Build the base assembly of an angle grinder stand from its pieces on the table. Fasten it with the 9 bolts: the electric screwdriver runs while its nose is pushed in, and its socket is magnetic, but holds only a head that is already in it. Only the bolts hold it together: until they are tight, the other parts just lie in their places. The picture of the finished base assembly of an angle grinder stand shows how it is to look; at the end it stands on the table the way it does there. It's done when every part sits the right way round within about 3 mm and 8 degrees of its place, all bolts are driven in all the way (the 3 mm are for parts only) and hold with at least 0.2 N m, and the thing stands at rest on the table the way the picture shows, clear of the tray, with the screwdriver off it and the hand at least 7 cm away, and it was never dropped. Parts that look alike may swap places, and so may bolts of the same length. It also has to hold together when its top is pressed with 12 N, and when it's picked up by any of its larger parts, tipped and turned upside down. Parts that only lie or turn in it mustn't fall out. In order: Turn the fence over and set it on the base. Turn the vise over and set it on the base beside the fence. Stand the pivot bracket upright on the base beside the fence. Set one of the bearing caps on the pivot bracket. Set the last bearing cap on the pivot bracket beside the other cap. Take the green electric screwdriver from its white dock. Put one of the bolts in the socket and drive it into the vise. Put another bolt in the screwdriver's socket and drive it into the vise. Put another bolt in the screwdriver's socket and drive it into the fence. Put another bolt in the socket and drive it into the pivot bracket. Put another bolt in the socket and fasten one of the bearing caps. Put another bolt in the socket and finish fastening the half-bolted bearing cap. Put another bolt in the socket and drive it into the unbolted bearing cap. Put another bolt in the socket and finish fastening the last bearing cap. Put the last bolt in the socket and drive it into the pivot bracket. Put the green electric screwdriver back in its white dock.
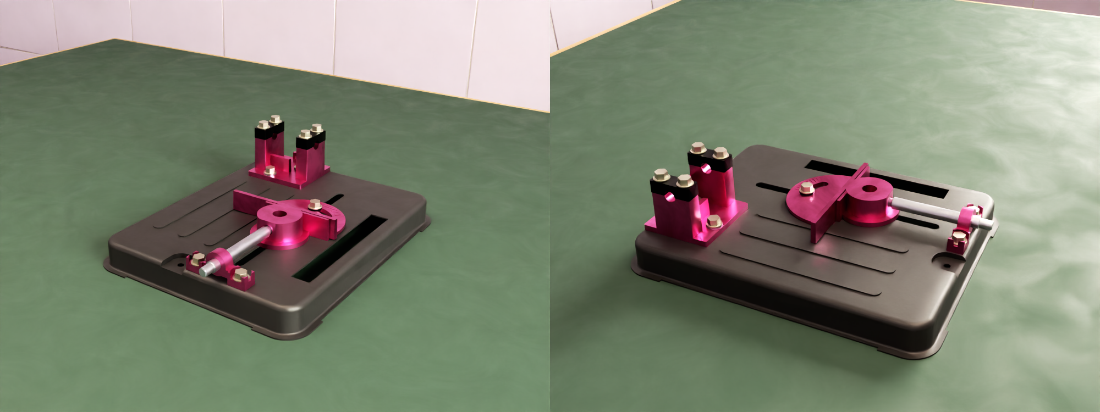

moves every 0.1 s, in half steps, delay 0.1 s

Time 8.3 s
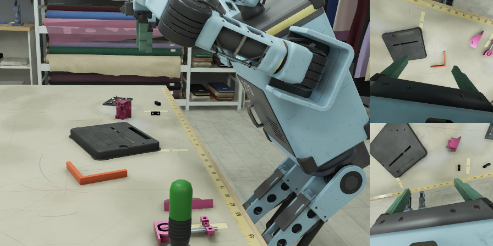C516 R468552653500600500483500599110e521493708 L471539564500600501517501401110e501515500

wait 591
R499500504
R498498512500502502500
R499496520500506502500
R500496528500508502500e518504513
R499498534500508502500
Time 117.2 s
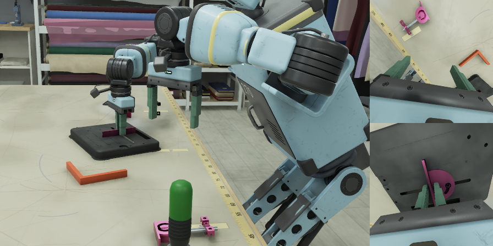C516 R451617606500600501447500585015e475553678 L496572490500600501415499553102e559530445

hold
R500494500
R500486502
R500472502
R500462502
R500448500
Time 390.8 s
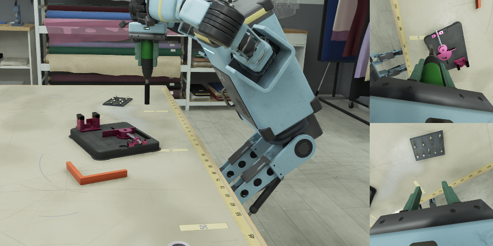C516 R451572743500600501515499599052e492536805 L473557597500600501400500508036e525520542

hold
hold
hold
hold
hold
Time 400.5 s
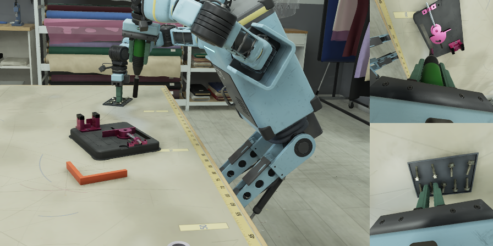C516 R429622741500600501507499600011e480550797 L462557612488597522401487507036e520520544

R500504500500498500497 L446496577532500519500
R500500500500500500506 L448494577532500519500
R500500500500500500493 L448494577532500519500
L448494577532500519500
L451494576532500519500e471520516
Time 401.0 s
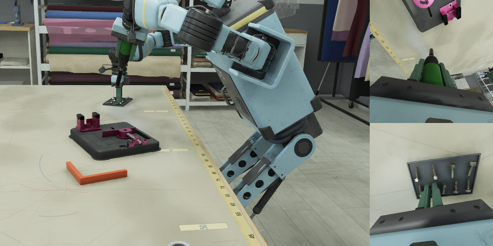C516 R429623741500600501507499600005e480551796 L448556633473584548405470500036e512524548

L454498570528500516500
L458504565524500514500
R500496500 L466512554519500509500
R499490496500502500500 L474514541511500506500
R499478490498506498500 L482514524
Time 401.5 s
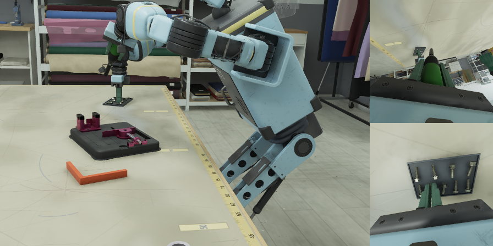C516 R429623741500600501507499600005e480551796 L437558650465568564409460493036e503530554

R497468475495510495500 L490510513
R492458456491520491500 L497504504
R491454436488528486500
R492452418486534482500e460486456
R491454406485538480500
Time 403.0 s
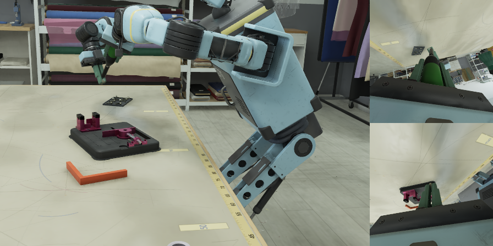C516 R421588680535585461581493558005e457545758 L435560653464567565409459492036e500532556

R498494488
hold
hold
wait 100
L500500502
L497506506
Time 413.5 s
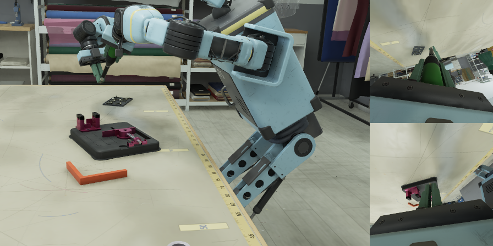C516 R421587678536584460583491556005e456544754 L435560653464567565409459492036e501532556

L495510507
L495508505
R500498502 L497502506
L499500504
R500498500 L499502504
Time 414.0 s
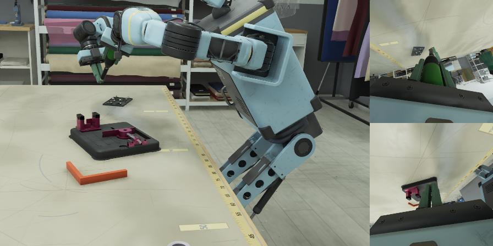C516 R421587678536584460583491556005e456544754 L434562655464567565409459492036e499532557

L497504504
L495502503499502504500
L498500502494512513500
L502500500486524524500
L502500500478542541500
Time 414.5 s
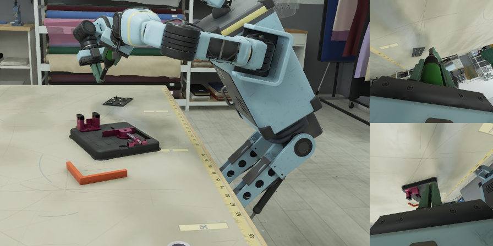C516 R421587678536584460583491556005e456544754 L433562655464567565412453499036e499533558

L502500500472554553500e500506500
Re500500502 L500500500470558556500
L500500502470558556500
L500496500470558556500
L500504500468560556500
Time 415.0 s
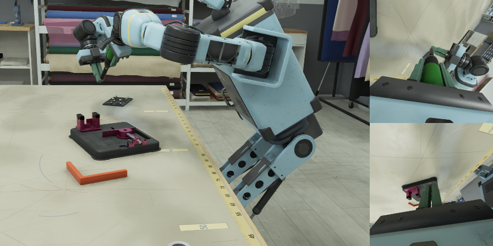C516 R421587678536584460583491556005e456544755 L433562655464567565457426552036e498535557

L500502500468560556500
L500502500468558556500
L500502500470558556500e500504500
L500502498468560556500
L500500498468558556500
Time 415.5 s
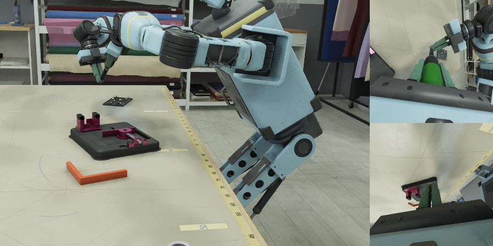C516 R421586678536584460583491556005e456544754 L433563655464567565532443576036e498538558

L500504498471550548500
L500498500484530528500
L500500500495510509500
hold
hold
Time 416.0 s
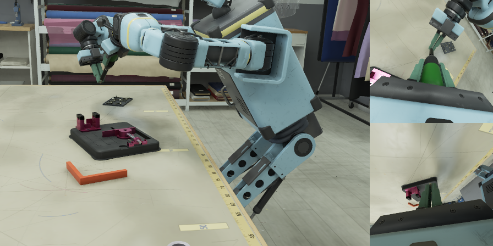C516 R421587678536584460583491556005e456543754 L433563656464567565567469568036e498540558

hold
hold
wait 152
R500500502500500500514
R500502500500500500506
hold
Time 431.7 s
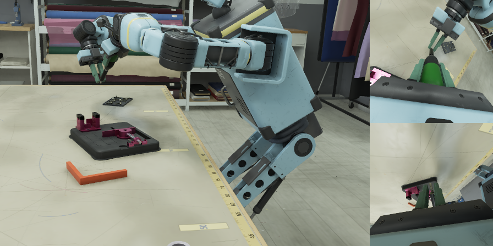C516 R421587678536584460583491556019e456543754 L433564655464567565566469568036e498540558

R500496502 L500496502500500500500
R495486507
R491480517500498502500 L503496496
R490478525499494506500 L505494493498500500500
R492488543503488510500 L511492477494500497500
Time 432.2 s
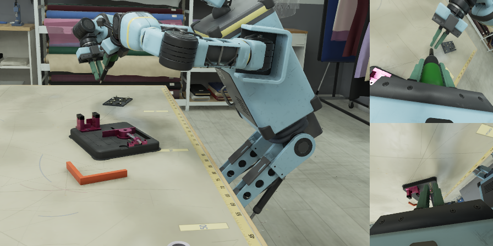C516 R419583681535584460582493557011e456542756 L433563655464568564566470569036e498539558

R493506564504480517500 L518488456489500494500
R496524582505472523500 L524488433483500491500
R501538593508466529500 L528490415478500487500
R504546600510464530500 L534494402474500484500e537472469
R504548600510462528500 L539496395470500484500
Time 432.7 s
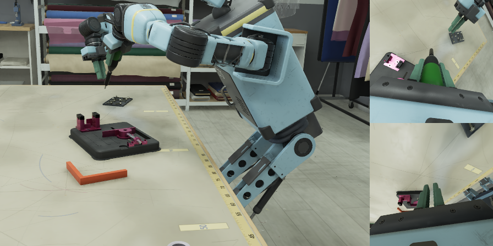C516 R418589701526592471567505575011e460542767 L439561639471579553564475573036e503535552

R502544597512460526500 L542498393470500484500
R502548595515460524500 L542504393470500484500
R500538595515460524500 L539504395470500484500
R502538597515460522500 L541512397470500484500
R503538591516462518500 L541518397470500484500
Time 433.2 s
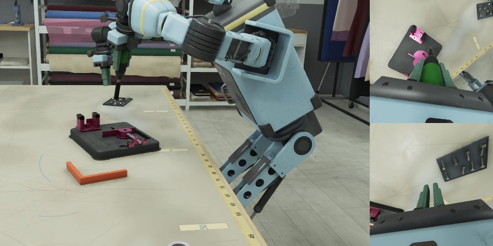C516 R419601727510599489533507594011e469544784 L450562610484594529561486578036e514530545

R502540583514468514500 L542522393470500484500e539496479
R501542563512476512500e526512532 L539526399472500484500
R502544541509484507500 L535528410476500486500
R499532520503492505500 L526532431479500489500
R501530508 L517542454487500492500
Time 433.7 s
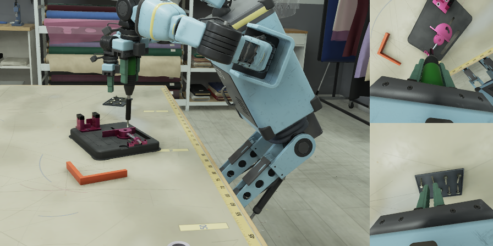C516 R419613745500600501509499600011e477547794 L461569584497600505560498580036e524531539

R500518502 L507536477492500497500
L503524492
L502512500
hold
L500498500
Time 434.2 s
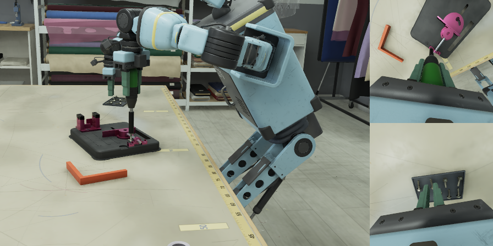C516 R419616745500600501509499600011e477549794 L462577580500600500560500580036e526534537

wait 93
L500500500
L498504498
L498508498
L500510498
L500506500
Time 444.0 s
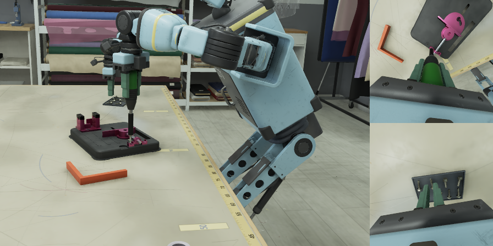C516 R419616745500600501509499600011e477549794 L462578579499600500560500580036e526535537

L500502500
hold
hold
L502500498
hold
L502500502
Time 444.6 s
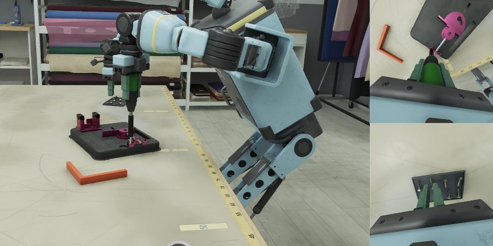C516 R419616745500600501509499600011e477549794 L462579579499600500560500580036e526535537

hold
L499500504
L498500502
L498500500500500498500
L498498498
